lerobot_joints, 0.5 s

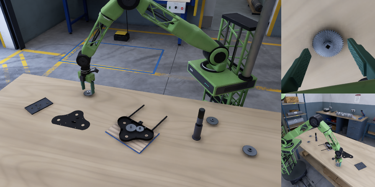R joints 11 53 94 3 32 -51, 920 -160 32, 3 2 -100, -61 79 0, 79. Torso joints 640. Base. Camera 979 1160 923, -26 -77 -59, -95 32 0
{"j1.pos": 11.0, "j2.pos": 53.4, "j3.pos": 93.8, "j4.pos": 3.0, "j5.pos": 31.8, "j6.pos": -51.2, "grip.pos": 76, "t1.pos": 640.2, "forward.pos": 0.0, "left.pos": 0.0, "turn_left.pos": 0.0}

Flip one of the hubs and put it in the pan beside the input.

{"j1.pos": 14.2, "j2.pos": 52.5, "j3.pos": 99.1, "j4.pos": 35.7, "j5.pos": 23.4, "j6.pos": -87.7, "grip.pos": 79, "t1.pos": 640.2, "forward.pos": 0.0, "left.pos": 0.1, "turn_left.pos": 0.0}
